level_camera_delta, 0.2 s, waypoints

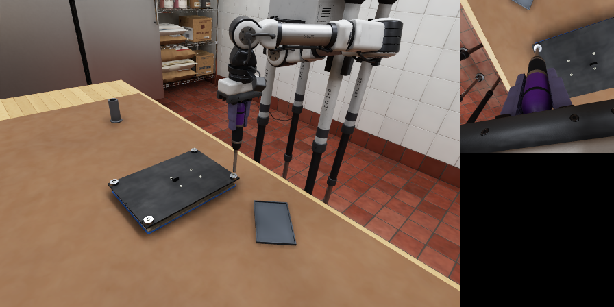R 39 318 671, 0 100 0, -78 0 -62, 29. Base. Camera 529, 3 52 85, 100 -6 0

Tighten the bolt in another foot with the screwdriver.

R499508501500503500471 B500500500
